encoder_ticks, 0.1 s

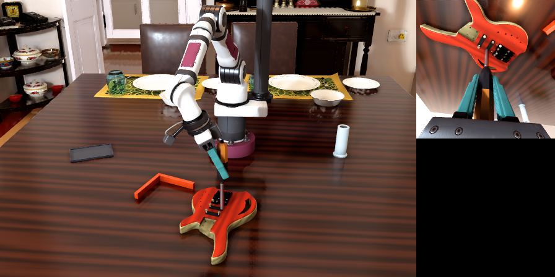R joints 15 41 83 1 82 -150, 432 -19 907, -8 42 -90, -99 -17 1, 27. Camera 1430 4 1467, -90 -6 -42, -6 100 -1
2219,2511,2995,2056,2984,342,27

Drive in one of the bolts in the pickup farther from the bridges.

2218,2513,3004,2062,2966,344,17
